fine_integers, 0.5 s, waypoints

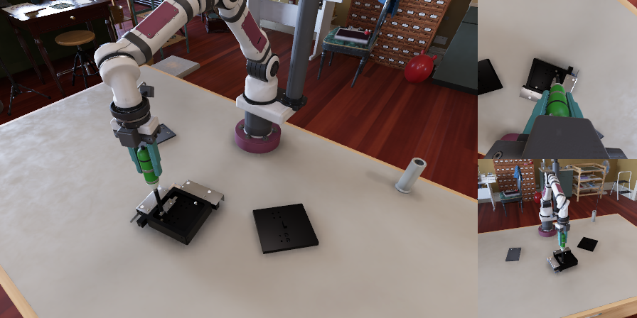R 462 3 210, 0 0 -100, 43 -90 0, 31. Camera 693 424 652, -59 -43 -68, -60 80 1
46222,304,21031,30628,6844,-84,3079

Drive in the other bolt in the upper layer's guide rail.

42788,-370,21630,30543,6879,-62,0
